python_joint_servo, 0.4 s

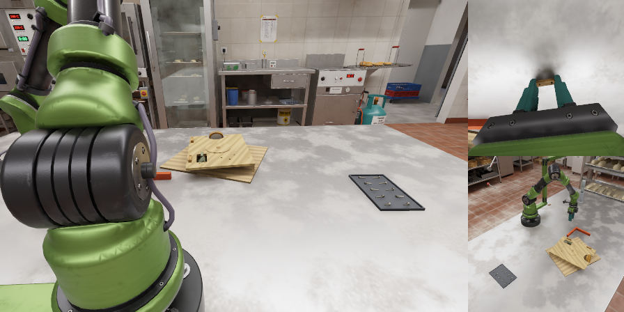R joints -6 37 48 121 -56 48 61, 246 255 12, 0 0 -100, -15 99 0, 34. Camera -174 -122 314, 90 -2 -43, -3 -100 -1
arm.servo_j([-0.103, 0.652, 0.835, 2.105, -0.974, 0.833, 1.071])
arm.gripper.move(0.034)

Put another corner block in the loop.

arm.servo_j([-0.016, 0.583, 0.889, 2.086, -0.894, 0.905, 0.983])
arm.gripper.move(0.031)
